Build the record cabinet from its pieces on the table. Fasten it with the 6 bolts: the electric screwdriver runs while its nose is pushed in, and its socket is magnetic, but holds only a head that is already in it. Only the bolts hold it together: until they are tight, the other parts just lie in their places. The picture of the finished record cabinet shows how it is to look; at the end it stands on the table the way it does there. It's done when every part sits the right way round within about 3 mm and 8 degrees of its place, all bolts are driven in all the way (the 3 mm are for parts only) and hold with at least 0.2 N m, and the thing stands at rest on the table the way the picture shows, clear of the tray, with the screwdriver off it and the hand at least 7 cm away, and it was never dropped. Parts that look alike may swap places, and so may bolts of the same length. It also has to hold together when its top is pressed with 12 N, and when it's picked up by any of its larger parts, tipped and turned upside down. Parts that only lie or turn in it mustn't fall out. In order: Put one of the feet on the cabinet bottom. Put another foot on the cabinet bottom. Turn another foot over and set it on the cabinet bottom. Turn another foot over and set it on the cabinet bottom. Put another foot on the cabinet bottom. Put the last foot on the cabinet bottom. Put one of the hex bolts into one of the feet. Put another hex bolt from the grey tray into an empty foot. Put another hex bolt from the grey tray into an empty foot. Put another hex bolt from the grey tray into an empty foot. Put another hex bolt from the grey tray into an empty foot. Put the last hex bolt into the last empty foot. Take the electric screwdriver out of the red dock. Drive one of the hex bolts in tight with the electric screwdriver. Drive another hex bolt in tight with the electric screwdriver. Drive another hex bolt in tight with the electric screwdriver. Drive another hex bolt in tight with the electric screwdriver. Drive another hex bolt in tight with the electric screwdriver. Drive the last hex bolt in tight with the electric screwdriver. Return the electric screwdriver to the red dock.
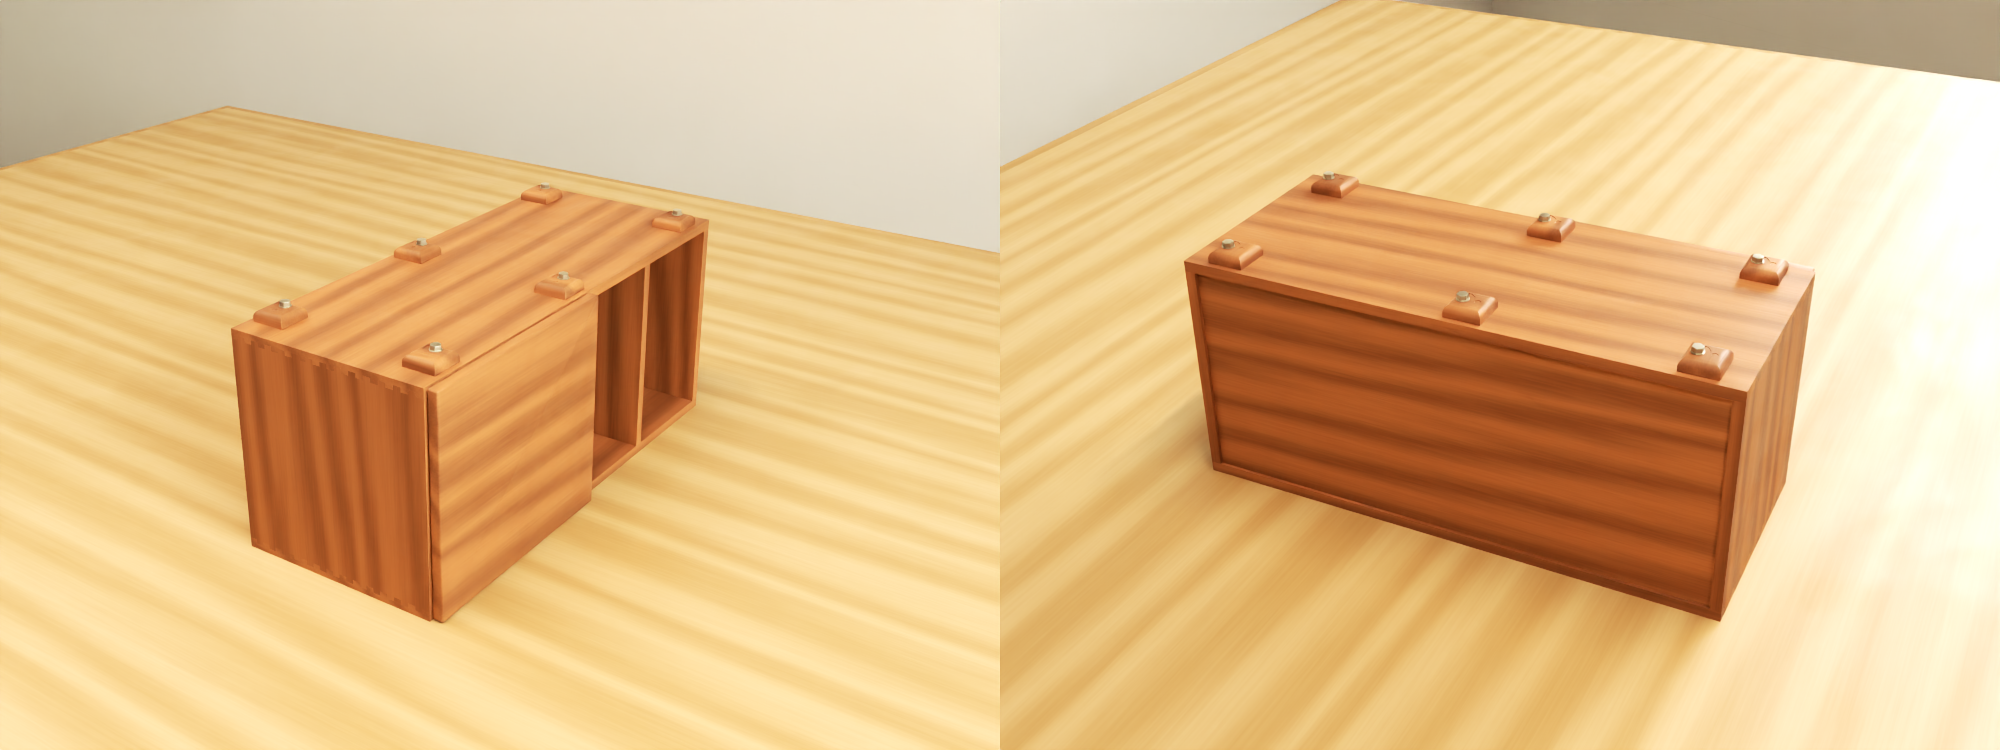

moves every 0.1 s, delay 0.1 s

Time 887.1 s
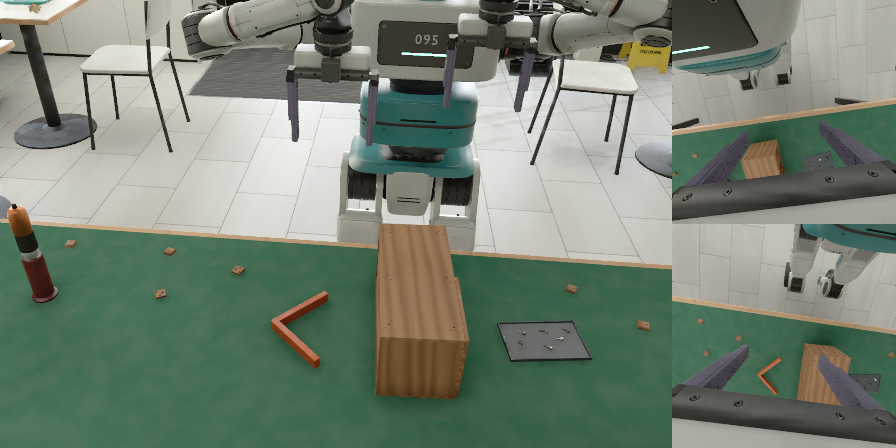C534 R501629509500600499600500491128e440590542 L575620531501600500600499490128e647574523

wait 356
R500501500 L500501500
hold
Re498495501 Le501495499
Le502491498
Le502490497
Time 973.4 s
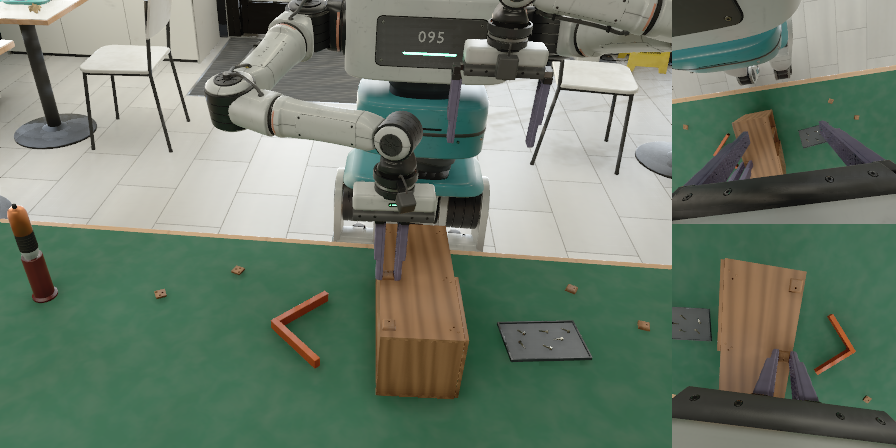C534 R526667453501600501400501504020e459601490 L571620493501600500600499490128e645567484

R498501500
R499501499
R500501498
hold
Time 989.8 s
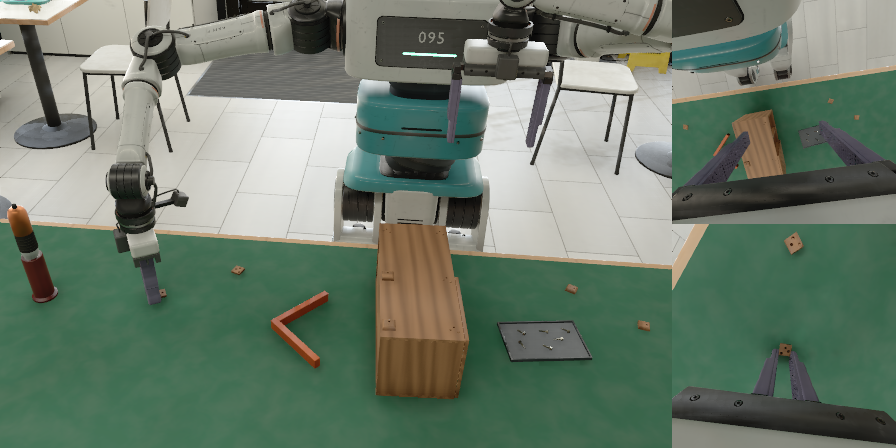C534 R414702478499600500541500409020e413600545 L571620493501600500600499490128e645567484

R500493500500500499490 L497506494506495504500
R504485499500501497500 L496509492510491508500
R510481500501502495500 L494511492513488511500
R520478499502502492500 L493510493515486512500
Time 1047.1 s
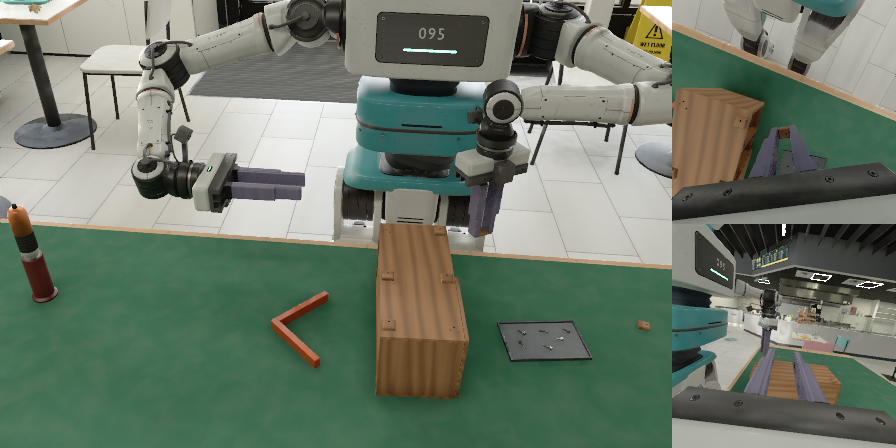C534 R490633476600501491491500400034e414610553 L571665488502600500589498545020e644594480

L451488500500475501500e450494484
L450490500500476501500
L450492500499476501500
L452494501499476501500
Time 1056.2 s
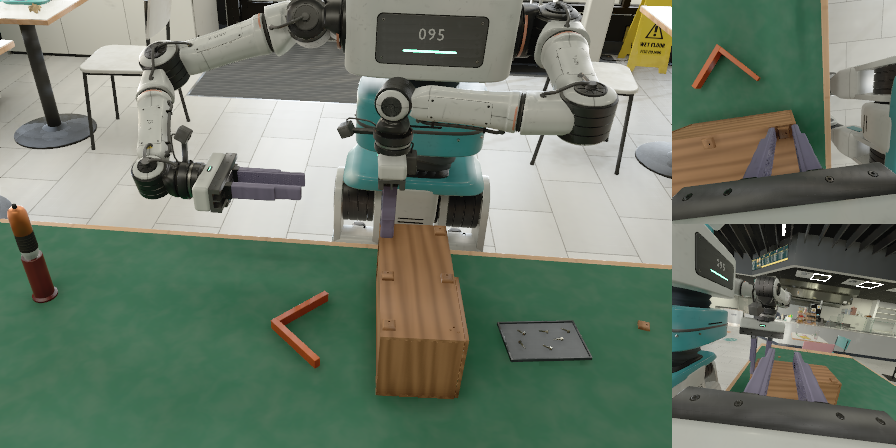C534 R490633476600501491491500400034e414610553 L529666489501600501505499600030e601597472

L504486499500499500500
L510482498500497500510
L522485496500494500500
L534490492500491500500
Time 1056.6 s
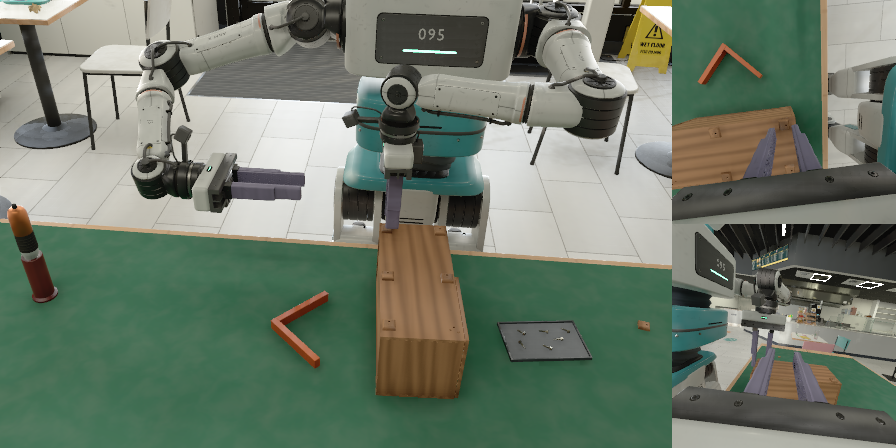C534 R489633476600501491491500400034e414610553 L532659489500600501502499600030e603594472

L542496490500489500500
L546500490500488500500
L546503490501487499500
L545505489501487499500
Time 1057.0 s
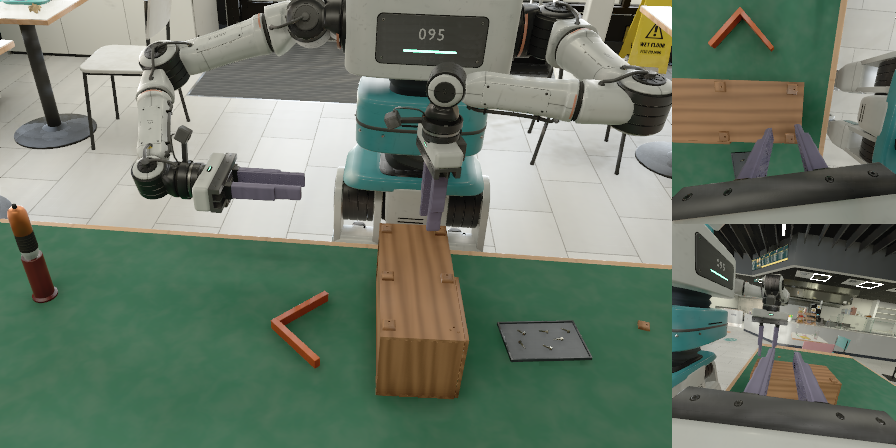C534 R489633476600501491491500400034e414610553 L551658485499600500485500599040e622592472

L545507489500487499500
L546508489500487499500
L547508488500488499500
L547508488500488499500
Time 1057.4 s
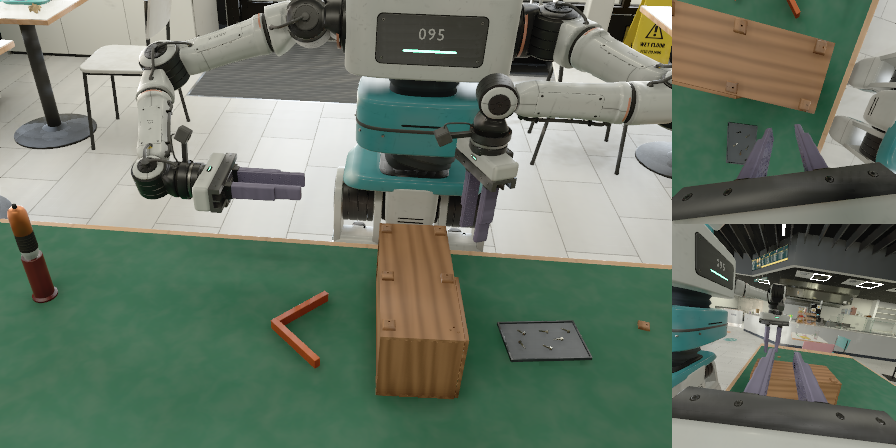C534 R489633476600501491491500400034e414610553 L571661480500600501466499594040e643594479

L546509489500487500500
L546509489500487500500
L547510489500488499500
L546511490500488499500
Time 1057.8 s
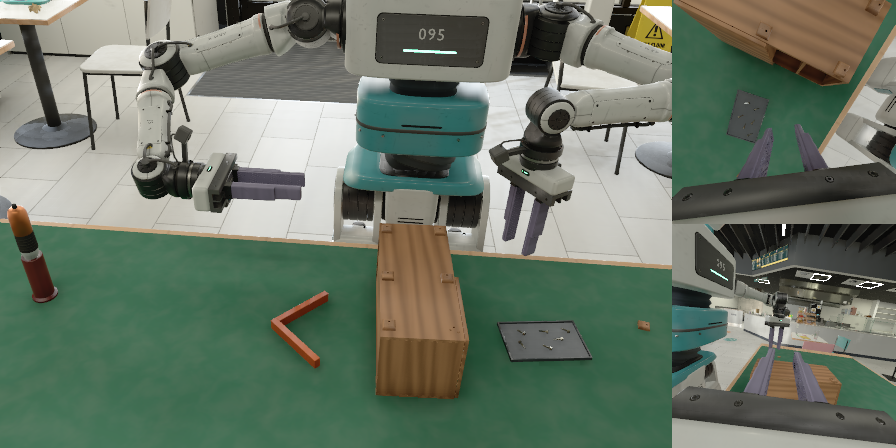C534 R489633476600501491491500400034e414610553 L591665475499600501448499586040e662595492

L545512489500487499500
L546513489500487499500e523496531
L545513489500487500500
L545514490500487500500
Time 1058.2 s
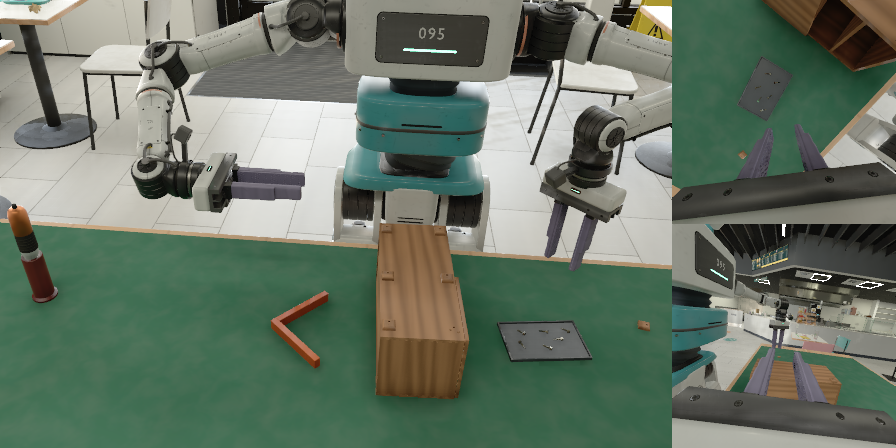C534 R489633476600501491491500400034e414609553 L612670471500600501433499574040e674594507

L545516491500488499500
L544516490500488499500
L544518490499487500500
L543521490499487500500
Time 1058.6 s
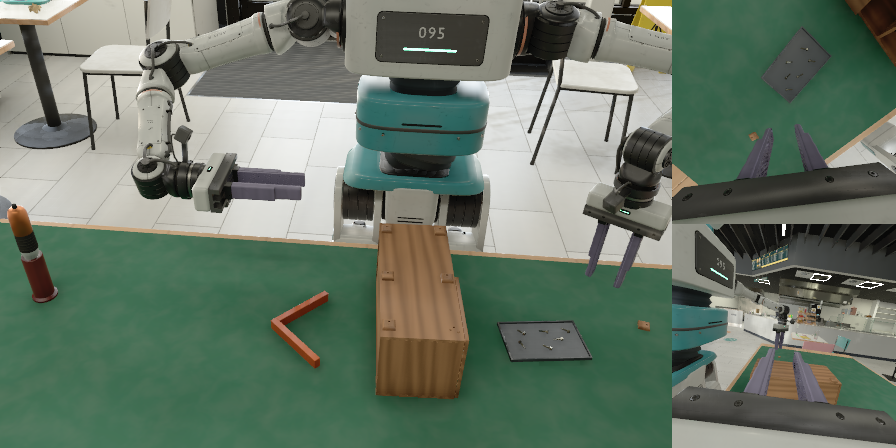C534 R489633476600501491491500400034e415609553 L631677467499600501420499560040e680594519

L540522490500487499500
L537523491500488499500
L529521493499488500500
L520518495499489500500
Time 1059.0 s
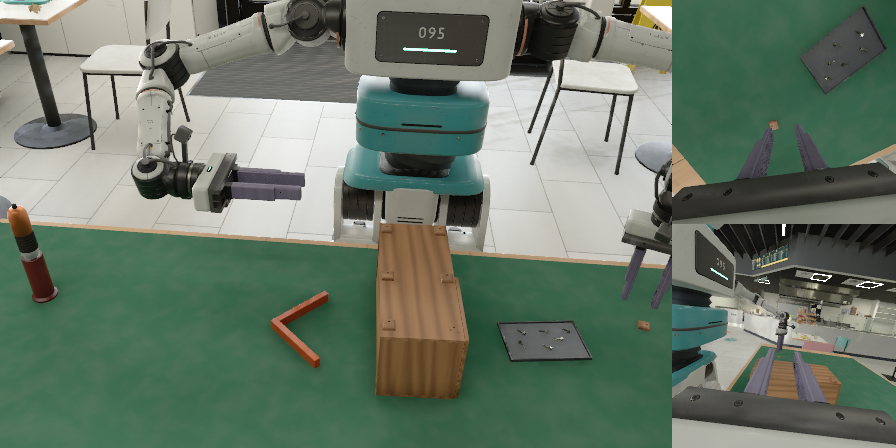C534 R489633476600501491491500400034e415609553 L648687464499600501410499543040e682594524

L511514497500491499500
L504512499500494499500
L501510500499497500500
L500507500
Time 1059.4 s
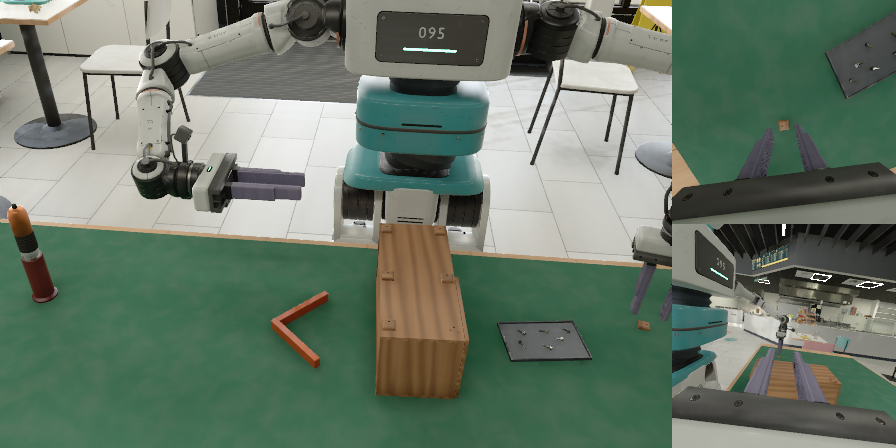C534 R489633476600501491491500400034e415609553 L652693463499600501405499532040e682596523

L500504500
hold
hold
hold
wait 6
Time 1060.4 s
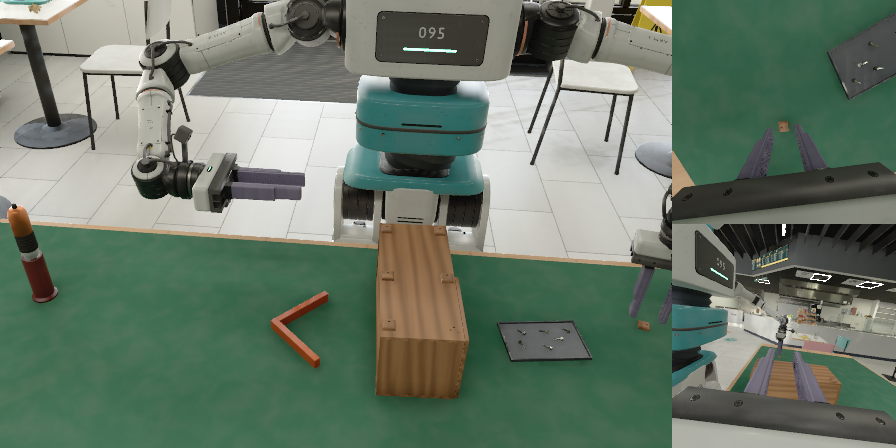C534 R490633476600501491491500400034e415609553 L652695463499600500405499532040e681596523

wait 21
L500500500500500500487
L500502499
L500505498500501500500
L499507498
L499506499500501500500
L499505499500501500500
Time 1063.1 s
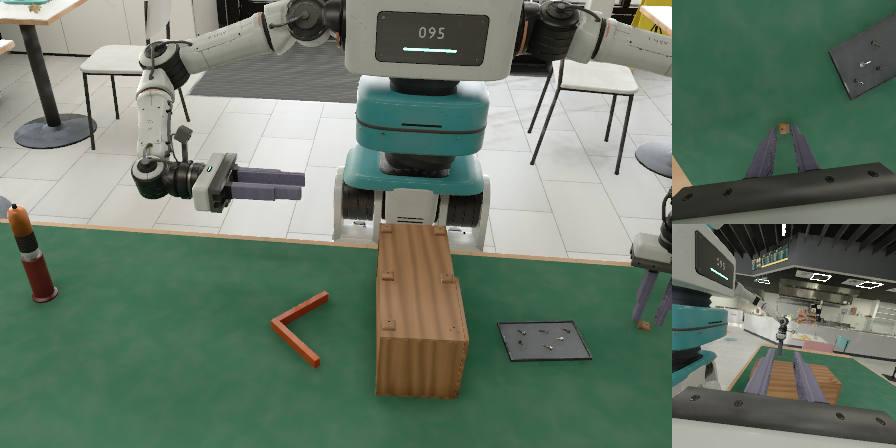C534 R490633476600501491491500400034e415609553 L652697462499600500405499533027e681597522

L500504499500501500500
L500504499
L500503500
L500502500
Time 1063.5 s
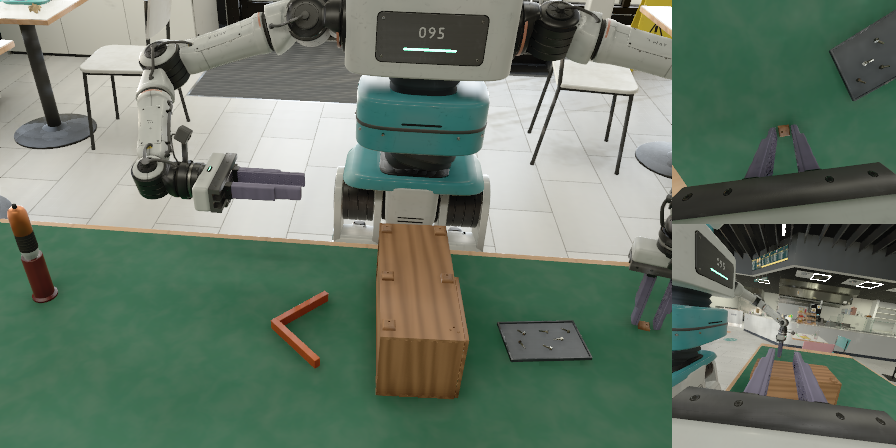C534 R490633476600501491491500400034e415609553 L652699462499600501406499534027e680598521

L500502500
L500503500
L500503500
L500502500
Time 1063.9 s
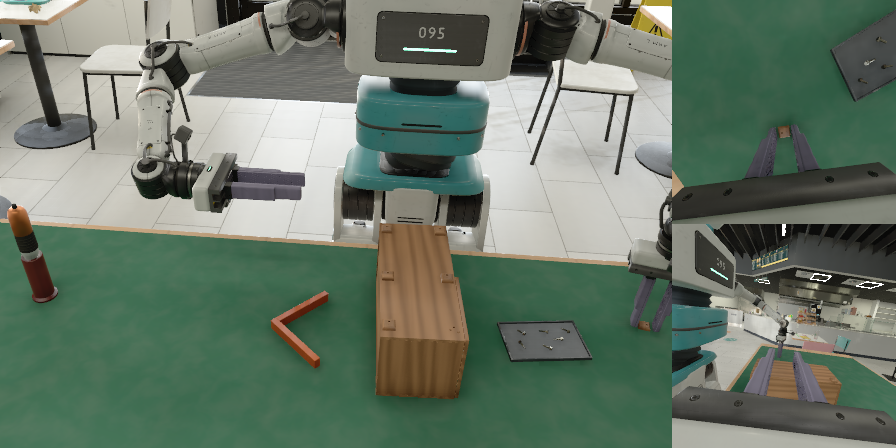C534 R490633476600501491491500400034e415609553 L652700462499600500406499534027e680598521

hold
L499500500500500500473
hold
hold
hold
